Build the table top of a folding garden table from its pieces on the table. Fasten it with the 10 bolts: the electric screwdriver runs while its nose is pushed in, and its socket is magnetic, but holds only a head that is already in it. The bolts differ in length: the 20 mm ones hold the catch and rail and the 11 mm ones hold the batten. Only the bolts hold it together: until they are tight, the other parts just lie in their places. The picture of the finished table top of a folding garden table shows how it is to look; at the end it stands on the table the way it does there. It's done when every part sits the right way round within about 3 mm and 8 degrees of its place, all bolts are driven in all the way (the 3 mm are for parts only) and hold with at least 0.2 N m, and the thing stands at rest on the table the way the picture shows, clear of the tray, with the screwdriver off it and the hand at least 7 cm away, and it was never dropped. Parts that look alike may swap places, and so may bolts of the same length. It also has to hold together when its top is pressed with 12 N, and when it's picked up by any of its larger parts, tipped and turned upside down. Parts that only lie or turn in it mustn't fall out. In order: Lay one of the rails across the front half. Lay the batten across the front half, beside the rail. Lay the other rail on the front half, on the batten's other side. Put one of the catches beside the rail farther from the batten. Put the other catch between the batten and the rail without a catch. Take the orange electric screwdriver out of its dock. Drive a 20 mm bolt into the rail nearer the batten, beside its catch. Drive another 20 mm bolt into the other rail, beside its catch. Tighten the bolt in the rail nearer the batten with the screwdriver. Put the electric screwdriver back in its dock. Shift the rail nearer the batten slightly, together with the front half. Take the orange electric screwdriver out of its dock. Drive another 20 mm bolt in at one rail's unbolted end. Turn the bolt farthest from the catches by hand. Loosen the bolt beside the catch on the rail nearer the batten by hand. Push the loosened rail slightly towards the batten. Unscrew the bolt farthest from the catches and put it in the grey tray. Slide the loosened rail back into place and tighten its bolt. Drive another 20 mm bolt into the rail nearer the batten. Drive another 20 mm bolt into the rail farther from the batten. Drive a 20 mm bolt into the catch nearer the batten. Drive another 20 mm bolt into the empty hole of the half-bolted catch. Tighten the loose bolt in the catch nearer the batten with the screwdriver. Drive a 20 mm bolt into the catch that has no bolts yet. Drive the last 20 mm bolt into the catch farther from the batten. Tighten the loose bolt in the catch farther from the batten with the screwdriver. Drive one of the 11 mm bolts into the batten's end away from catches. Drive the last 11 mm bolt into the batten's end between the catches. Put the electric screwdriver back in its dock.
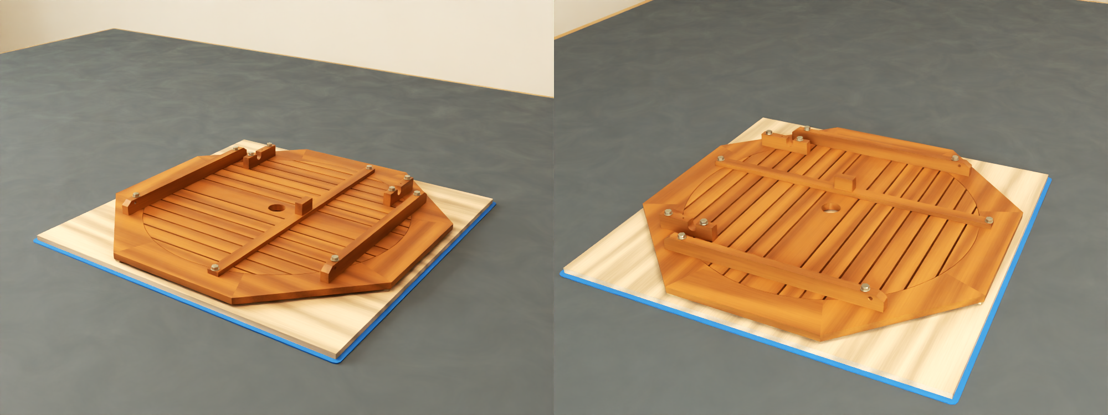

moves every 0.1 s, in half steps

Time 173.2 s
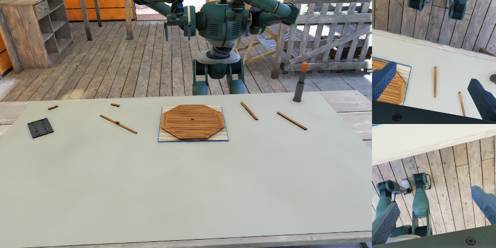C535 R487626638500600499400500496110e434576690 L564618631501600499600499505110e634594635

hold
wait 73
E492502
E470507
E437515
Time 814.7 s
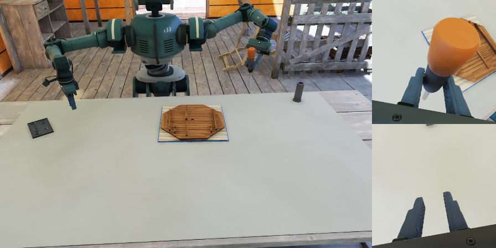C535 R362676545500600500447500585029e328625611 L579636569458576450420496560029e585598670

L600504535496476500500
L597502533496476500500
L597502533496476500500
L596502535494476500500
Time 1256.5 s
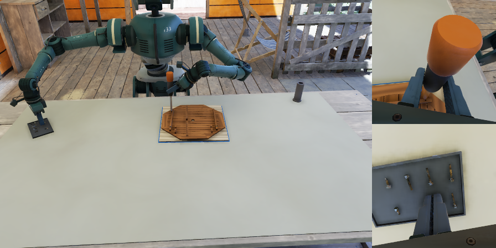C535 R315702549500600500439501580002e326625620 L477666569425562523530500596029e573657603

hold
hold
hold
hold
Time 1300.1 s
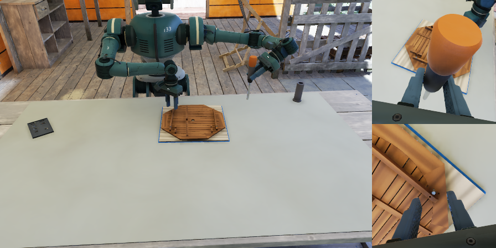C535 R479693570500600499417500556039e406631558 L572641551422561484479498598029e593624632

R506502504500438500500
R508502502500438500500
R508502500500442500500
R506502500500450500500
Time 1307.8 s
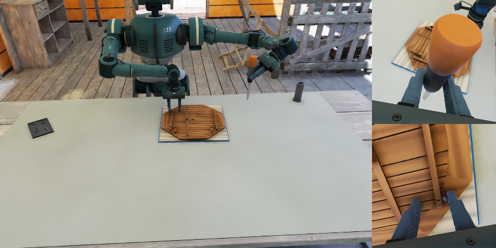C535 R482698569500600500400500499040e410630558 L571641551422561484479498598029e593625632

R499498484
R494498494
R493500512
R497500524
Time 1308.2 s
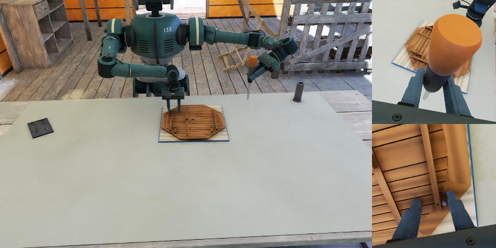C535 R482698568501600500400501499039e408630557 L572641551422561484479498598029e593625632

R505500518
R510500506
R506500496
R504500492
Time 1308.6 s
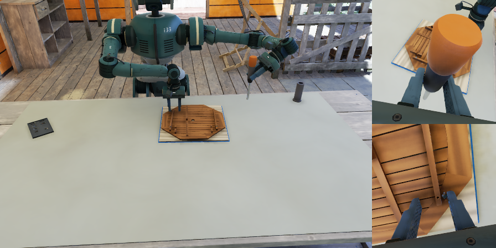C535 R482698570500600500400500499040e410630558 L571641551422561484479498598029e593625632

R505500484
R503500480
R499498484
R494498492
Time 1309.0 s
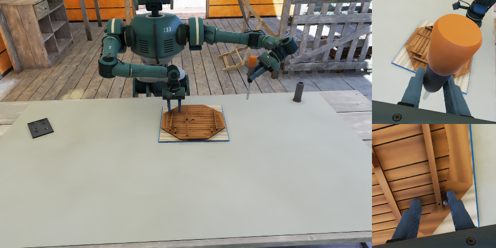C535 R482698567500600500400500499040e409630557 L572641551422561484479498598029e593625632

R494500510
R497500524
R505500520
R510500506
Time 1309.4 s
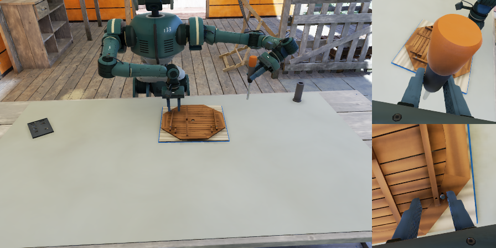C535 R482698570501600500400501499039e409630557 L572641551422561484479498598029e593625632

R506500496
R504500490
R505500484
R503498480
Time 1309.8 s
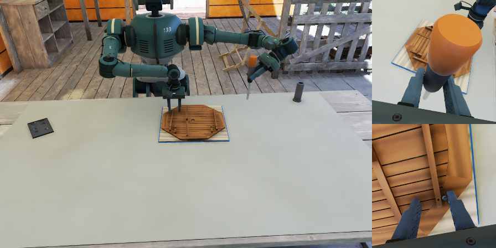C535 R482698569500600500400500499040e410630558 L571641551422561484479498598029e593625632

R499498482
R494498492
R493500512
R497500524
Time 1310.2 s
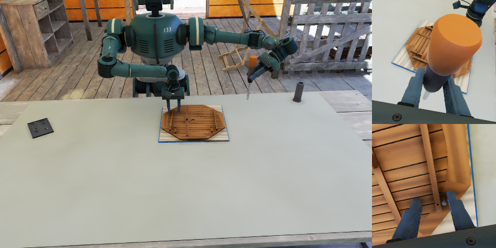C535 R482697568501600500400501499039e408630557 L572641551422561484479498598029e593625632

R505500518
R510500506
R506500496
R504500492
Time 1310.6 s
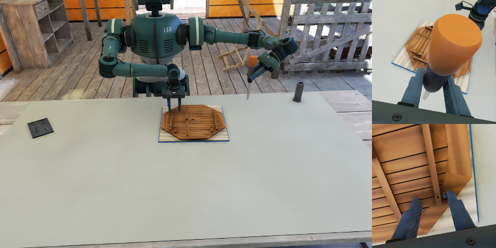C535 R482698570500600500400500499040e410630558 L571641551422561484479498598029e593625632

R505500484
R503500478
R499500482
R494498492
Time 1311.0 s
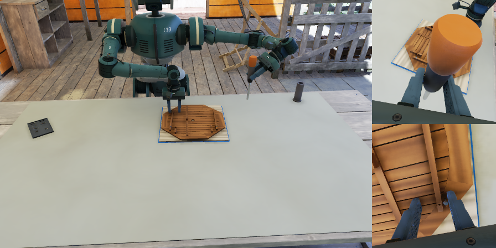C535 R482698567501600500400501499040e409630557 L572641551422561484479498598029e593625632

R493498512
R497500524
R505500518
R510500506
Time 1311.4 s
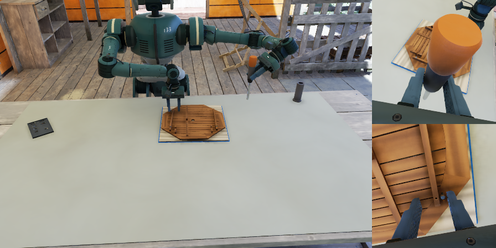C535 R482698570501600500400501499039e409630557 L572641551422561484479498598029e593625632

R506500496
R504500492
R505500484
R503500478
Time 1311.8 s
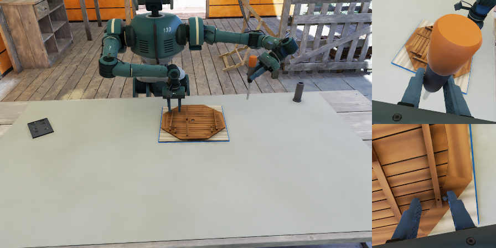C535 R482698569500600500400500499040e410630558 L571641551422561484479498598029e593625632

R499500484
R494498494
R494498510
R497500524
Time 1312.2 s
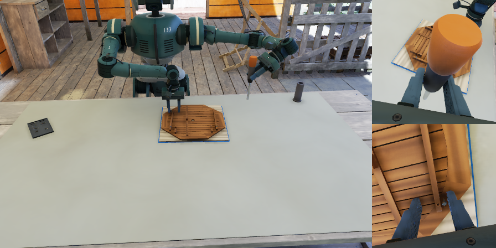C535 R482697568501600500400501499039e408630557 L572641551422561484479498598029e593625632

R503500520
R510500506
R508500496
R504500490
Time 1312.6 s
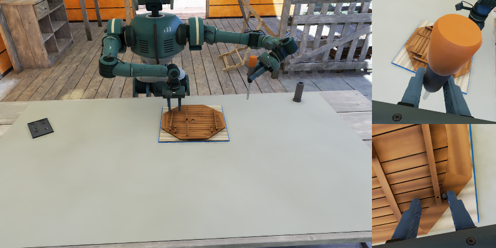C535 R482698570500600500400500499040e410630558 L571641551422561484479498598029e593625632

R505500484
R503500478
R499498484
R494498492
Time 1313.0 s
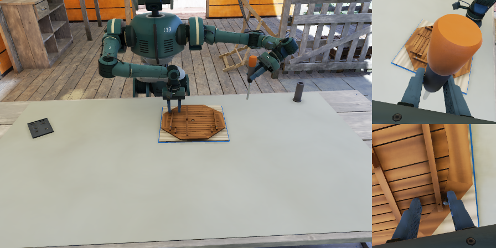C535 R482698567500600500400500499039e409630557 L572641551422561484479498598029e593625632

R494500510
R497500524
R499500520
R500500508
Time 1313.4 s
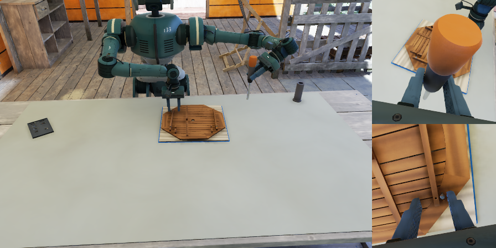C535 R482697570501600500400501499039e409630557 L572641551422561484479498598029e593625632

hold
hold
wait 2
Re504482498
hold
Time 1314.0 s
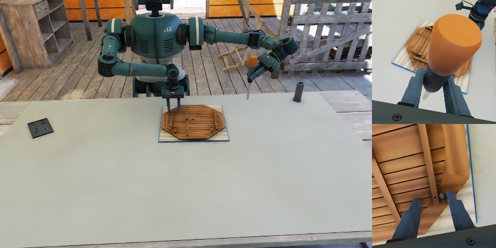C535 R482697570501600499400501499039e409629557 L572641551422561484479498598029e593625632

hold
hold
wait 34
R506500500
R512500501
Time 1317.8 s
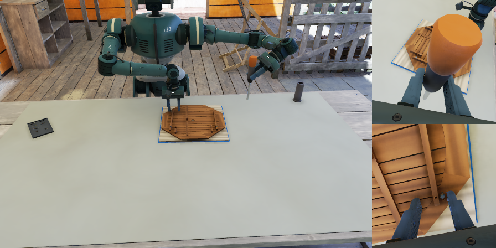C535 R482698570501600500400501499039e410628557 L572641551422561484479498598029e593624632

R510500500
hold
hold
hold
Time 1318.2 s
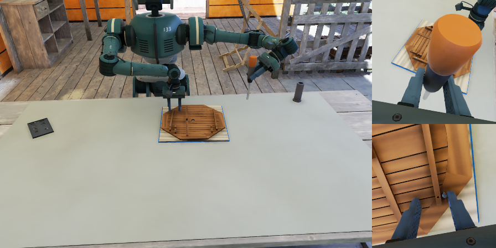C535 R482698570500600500400500500040e411628557 L571641551422561484479498598029e593624632

hold
hold
hold
hold
